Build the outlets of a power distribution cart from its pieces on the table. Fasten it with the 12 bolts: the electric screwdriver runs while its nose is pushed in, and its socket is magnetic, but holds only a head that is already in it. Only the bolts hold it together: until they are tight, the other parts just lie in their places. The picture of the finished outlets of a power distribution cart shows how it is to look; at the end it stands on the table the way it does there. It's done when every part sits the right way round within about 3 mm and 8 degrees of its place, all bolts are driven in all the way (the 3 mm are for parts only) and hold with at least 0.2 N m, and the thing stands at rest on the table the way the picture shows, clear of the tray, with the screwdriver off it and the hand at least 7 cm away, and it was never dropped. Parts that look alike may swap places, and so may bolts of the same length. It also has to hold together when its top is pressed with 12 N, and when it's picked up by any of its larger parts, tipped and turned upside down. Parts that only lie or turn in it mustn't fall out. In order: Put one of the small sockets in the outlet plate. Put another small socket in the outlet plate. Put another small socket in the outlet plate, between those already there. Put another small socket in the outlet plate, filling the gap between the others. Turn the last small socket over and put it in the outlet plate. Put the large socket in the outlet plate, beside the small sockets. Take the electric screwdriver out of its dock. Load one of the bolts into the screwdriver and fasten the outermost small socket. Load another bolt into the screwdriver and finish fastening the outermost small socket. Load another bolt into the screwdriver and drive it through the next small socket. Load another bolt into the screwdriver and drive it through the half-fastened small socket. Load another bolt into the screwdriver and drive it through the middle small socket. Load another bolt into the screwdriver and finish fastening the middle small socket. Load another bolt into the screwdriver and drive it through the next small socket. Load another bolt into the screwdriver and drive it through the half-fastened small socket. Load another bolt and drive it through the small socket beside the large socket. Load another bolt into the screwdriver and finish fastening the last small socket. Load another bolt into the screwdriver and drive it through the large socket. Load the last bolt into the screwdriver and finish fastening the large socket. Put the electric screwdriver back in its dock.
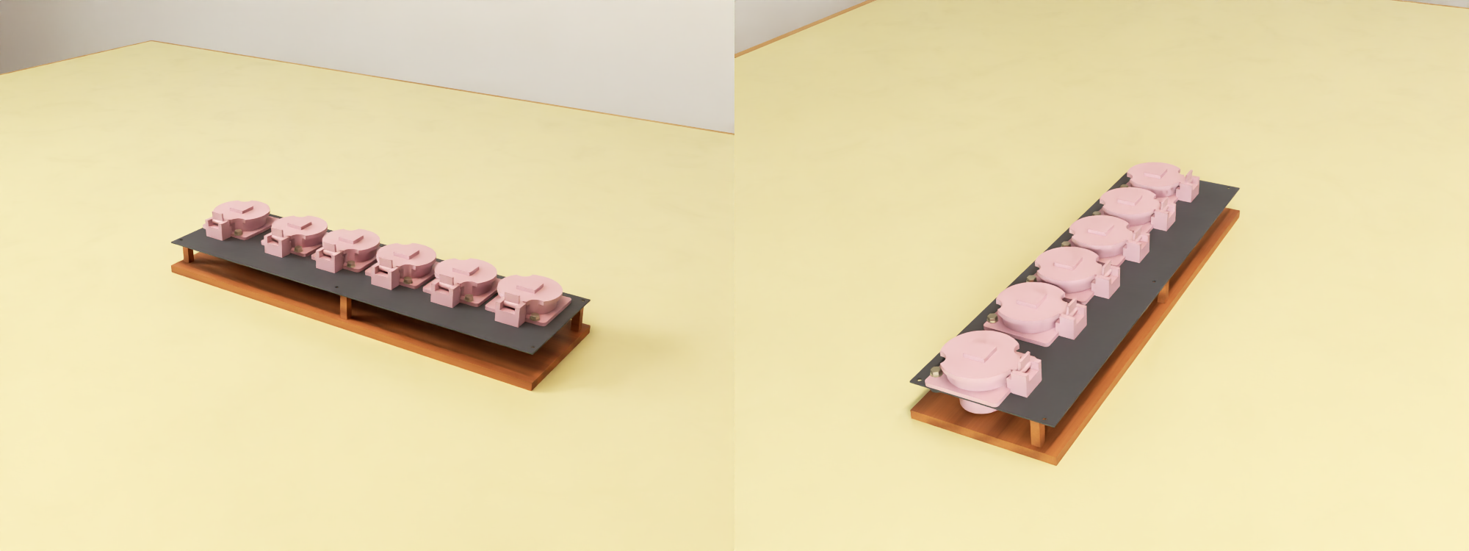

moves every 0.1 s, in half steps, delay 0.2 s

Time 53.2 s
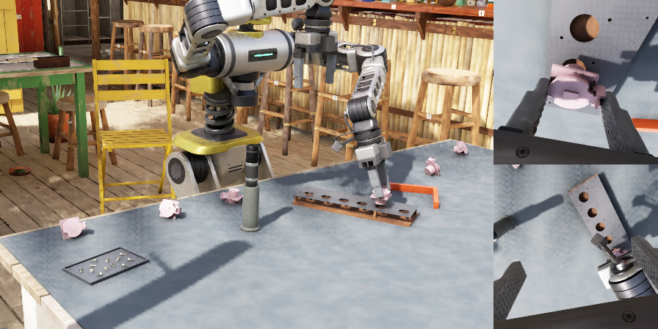C516 R543567649500600500571500570110e477525623 L589632636530594485546500589053e590559711

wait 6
L500500500499500498500
L500502500497500492500e499490498
L500504500494500487500
L496506501491500484500
L497504500488500484500
L498506501491500484500
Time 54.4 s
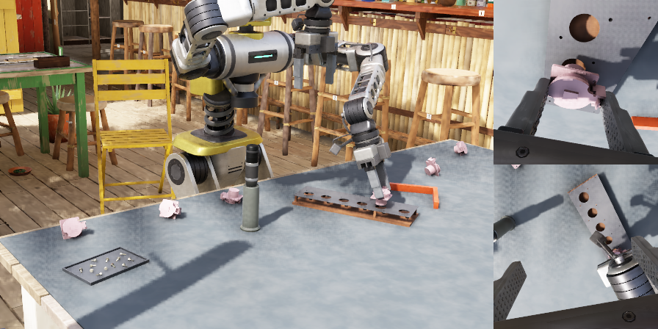C516 R543567649500600500571500570110e477526623 L589633636535592482546500589053e590558711

L498508501495500489500
L498508501497500495500
L498506501499500498500
L501504502
L498502501501500502500
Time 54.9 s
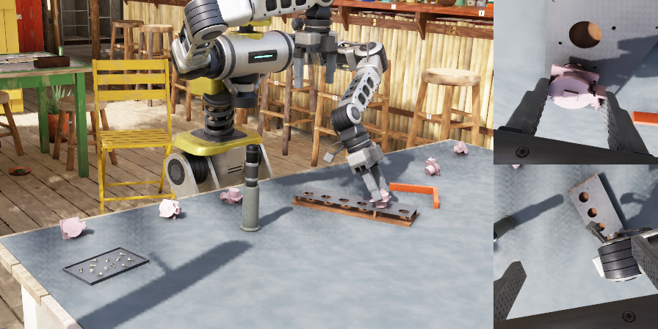C516 R543567649500600500571500570110e477526623 L588634636545586476546501589053e589558710

L498502501
L498502501502500503500
L498502501505500507500
L498502501505500511500
L500504500506500513500
